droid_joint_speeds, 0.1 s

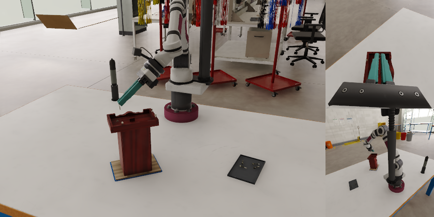R joints -16 20 105 -78 57 -84, 490 -32 266, 52 -55 -66, -78 -61 -10, 6. Camera 1274 463 649, -83 -37 -41, -40 92 -2

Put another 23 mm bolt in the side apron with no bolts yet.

[0.17, 0.18, 0.00, -0.39, -0.02, 0.10, 1.00]
